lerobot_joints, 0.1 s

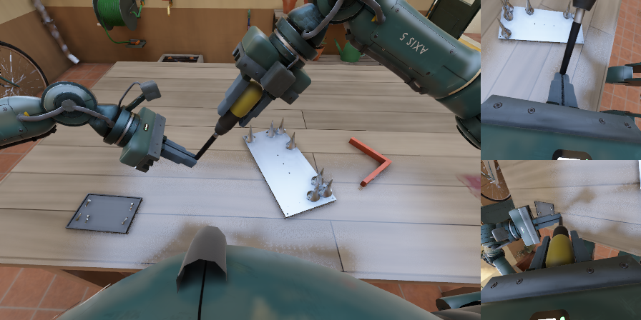R joints 80 40 -59 112 -76 79 72, 408 -39 263, 0 61 -79, 0 -79 -61, 35. L joints 84 52 -89 115 -70 50 -36, 409 58 155, 0 -70 -71, -100 0 0, 2. Torso joints 318. Base. Camera 107 -10 483, 66 -8 -75, -13 -99 0
{"right_j1.pos": 80.0, "right_j2.pos": 39.8, "right_j3.pos": -59.4, "right_j4.pos": 111.8, "right_j5.pos": -76.5, "right_j6.pos": 79.5, "right_j7.pos": 72.2, "right_grip.pos": 31, "left_j1.pos": 84.1, "left_j2.pos": 52.3, "left_j3.pos": -88.7, "left_j4.pos": 115.3, "left_j5.pos": -70.0, "left_j6.pos": 49.7, "left_j7.pos": -36.3, "left_grip.pos": 2, "t1.pos": 318.0, "forward.pos": 0.0, "left.pos": 0.0, "turn_left.pos": 0.0}

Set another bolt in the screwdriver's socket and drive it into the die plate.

{"right_j1.pos": 79.6, "right_j2.pos": 39.6, "right_j3.pos": -59.6, "right_j4.pos": 111.9, "right_j5.pos": -76.7, "right_j6.pos": 79.0, "right_j7.pos": 72.2, "right_grip.pos": 1, "left_j1.pos": 83.8, "left_j2.pos": 52.7, "left_j3.pos": -88.5, "left_j4.pos": 115.5, "left_j5.pos": -69.7, "left_j6.pos": 49.2, "left_j7.pos": -36.8, "left_grip.pos": 0, "t1.pos": 318.1, "forward.pos": 0.0, "left.pos": -0.1, "turn_left.pos": 0.0}
